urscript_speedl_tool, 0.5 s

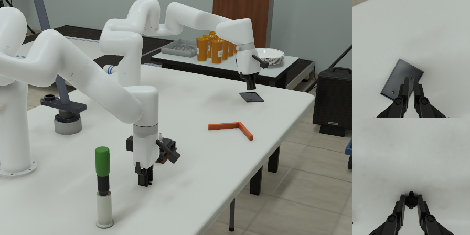R -80 761 1410, 0 100 0, -36 0 -93, 25. L 338 713 2172, 17 96 -22, -77 0 -64, 9. Camera 786, 1 37 93, 100 -2 0

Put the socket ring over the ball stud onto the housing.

speedl(in_tool([0.001, 0.001, 0.000, 0.00, 0.00, 0.00]), a=5) # right
rq_move(255) # right
speedl(in_tool([0.000, 0.000, 0.000, 0.00, 0.00, 0.00]), a=5) # left
rq_move(227) # left
